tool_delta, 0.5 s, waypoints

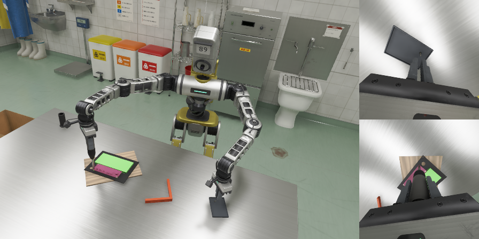R -380 797 966, 0 100 0, -55 0 83, 38. L 274 945 817, 2 100 1, -36 0 93, 9. Base. Camera 986, 5 53 84, 100 -9 0

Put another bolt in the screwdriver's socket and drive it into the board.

R500501507500500500490 L500500500500500500501 B500500500
